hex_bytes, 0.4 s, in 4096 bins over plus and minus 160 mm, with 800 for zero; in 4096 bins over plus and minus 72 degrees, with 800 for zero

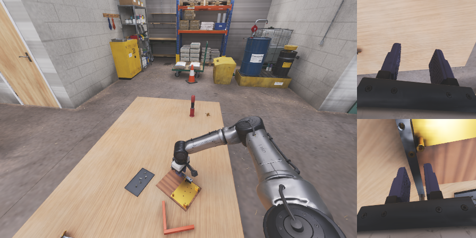R 13 699 479, 0 100 0, -63 0 -78, 26. L -370 467 -184, 0 100 0, -45 0 -90, 50. Base. Head -64 35. Camera 752, 0 57 82, 100 0 0

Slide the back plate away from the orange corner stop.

8047FC866800800800FED80080080080080080077E800800800800800
